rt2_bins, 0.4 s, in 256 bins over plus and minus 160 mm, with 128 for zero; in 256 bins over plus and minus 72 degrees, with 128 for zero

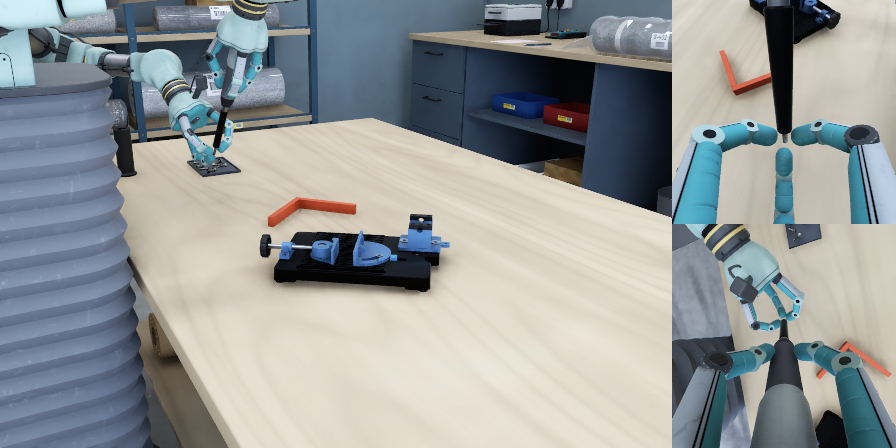R 453 88 252, -14 41 -90, 70 -60 -38, 22, tips 0 -19 146, 17 10 146, -16 9 146. L 433 150 108, 23 -71 -67, -74 -58 35, 17, tips 0 17 133, 14 -8 133, -14 -8 133. Base. Camera 49 -1140 438, 43 84 -34, 89 -46 -1

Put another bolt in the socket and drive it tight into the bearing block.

0 133 116 144 127 128 127 241 128 128 128 128 128 128 128 128 128 126 132 132 128 128 128 226 128 127 128 128 128 128 129 128 128 128 128 128
